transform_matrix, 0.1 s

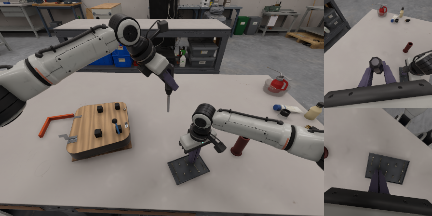R 476 -116 15, 0 0 -100, -44 90 0, 2. L 626 -19 290, 37 -47 -80, -79 -61 0, 31. Base. Camera 154 3 580, 76 2 -66, 3 -100 0
right matrix: -0.896 -0.445 0.004 0.476 -0.445 0.896 0.003 -0.116 -0.005 0.001 -1.000 0.015; gripper: 0.002
left matrix: 0.489 -0.791 0.368 0.626 -0.634 -0.612 -0.474 -0.019 0.600 -0.001 -0.800 0.290; gripper: 0.031
base: 0.000 0.000 0.000

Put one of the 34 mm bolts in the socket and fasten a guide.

right matrix: -0.896 -0.444 0.003 0.476 -0.444 0.896 0.003 -0.116 -0.004 0.002 -1.000 0.018; gripper: 0.000
left matrix: 0.489 -0.791 0.368 0.626 -0.633 -0.612 -0.474 -0.019 0.600 -0.001 -0.800 0.290; gripper: 0.021
